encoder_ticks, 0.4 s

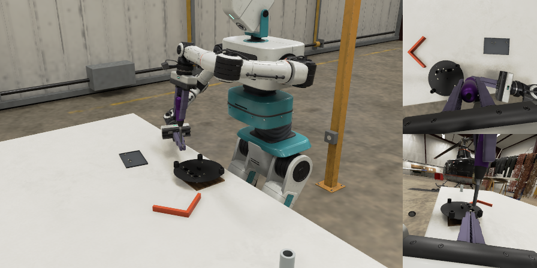R joints -5 53 -31 105 -39 41 -109, 368 -100 78, 29 95 -14, 96 -29 0, 2. L joints 100 -2 -87 95 -90 93 -81, 382 -87 229, 17 1 -99, 5 -100 0, 33. Torso joints 355. Base. Camera 1081 1237 751, -48 -79 -38, -85 52 -2
1986,2647,1697,3242,1604,2512,807,2,3183,2028,1054,3128,1025,3106,1129,33,355,0,0,2048

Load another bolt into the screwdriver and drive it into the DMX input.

1987,2648,1695,3242,1602,2512,808,0,3175,2027,1047,3133,1017,3098,1135,23,355,0,0,2048
